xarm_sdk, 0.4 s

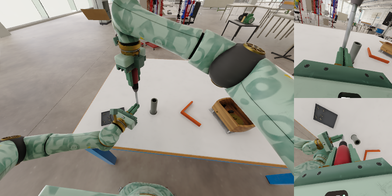R 506 95 1039, 1 0 -100, 87 -49 1, 35. L 496 96 872, 90 -42 -8, -42 -91 0, 3. Base. Head 6 48. Camera 175 8 1299, 67 6 -74, 10 -100 0
right.set_servo_cartesian([505.7, 94.5, 1039.2, 179.6, -0.4, 60.3])
right.set_gripper_position(269)
left.set_servo_cartesian([495.7, 95.6, 872.1, 177.2, -85.3, -22.1])
left.set_gripper_position(22)
base.move(0.0, 0.0, 0.0)
head.move(5.5, 47.7)

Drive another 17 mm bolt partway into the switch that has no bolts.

right.set_servo_cartesian([505.2, 94.4, 1042.7, 179.8, -0.4, 60.2])
right.set_gripper_position(187)
left.set_servo_cartesian([495.9, 95.6, 874.3, 180.5, -85.9, -25.3])
left.set_gripper_position(138)
